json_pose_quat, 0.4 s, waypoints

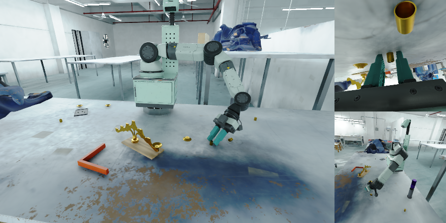R 383 338 20, 47 -55 -68, 76 65 0, 26. Camera 1032 231 401, -92 -14 -36, -15 99 0
{"arm": {"position": [0.383, 0.338, 0.020], "rotation": [0.360, 0.384, 0.834, -0.167], "gripper": 0.026}}

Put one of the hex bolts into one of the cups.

{"arm": {"gripper": 0.020}}
